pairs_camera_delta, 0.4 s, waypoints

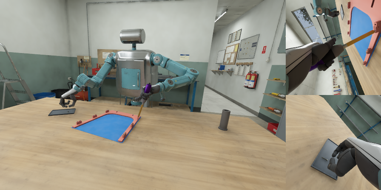R -515 89 896, -3 99 15, -96 1 -27, 0, tips 18 37 106, 19 58 108, 7 43 74. L 2 25 716, -30 58 -76, 94 33 -12, 0, tips 65 -96 79, 21 -30 76, 5 -27 63. Base. Camera 353, 4 -97 -24

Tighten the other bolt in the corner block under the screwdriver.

R: position x=+0 y=+0 z=+0 thumb thumb_x=+0 thumb_y=+0 thumb_z=+0 index index_x=-1 index_y=+0 index_z=-1 middle middle_x=+0 middle_y=+0 middle_z=+0 | L: position x=-1 y=+4 z=+1 rotation rx=+0.0 ry=+0.0 rz=-0.1 grip=+1 thumb thumb_x=-1 thumb_y=+0 thumb_z=+1 index index_x=+1 index_y=-1 index_z=-8 middle middle_x=+1 middle_y=-5 middle_z=-5 | base forward=+0 left=-1 turn_left=+0.0
